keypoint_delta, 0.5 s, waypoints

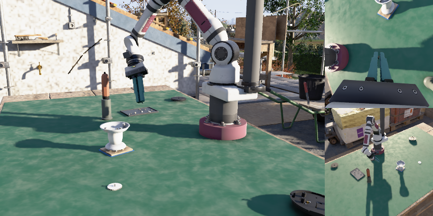R -85 276 1254, 14 84 -53, -91 32 27, 6. Camera 391, 0 24 97, 100 1 0

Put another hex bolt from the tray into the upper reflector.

R469530407512425436521418418
